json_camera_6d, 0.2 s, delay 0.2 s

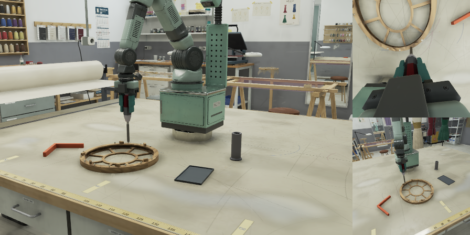R -211 -36 1514, 0 98 21, -94 -7 34, 32. Camera 465, 0 -98 -22
{"arm": {"position": [-0.211, -0.036, 1.514], "rotation": [-0.345, 0.201, -0.917, -0.939, -0.072, 0.337], "gripper": 0.032}}

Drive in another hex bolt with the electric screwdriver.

{"arm": {"position": [-0.212, -0.035, 1.516], "rotation": [-0.345, 0.201, -0.917, -0.939, -0.072, 0.337], "gripper": 0.000}}
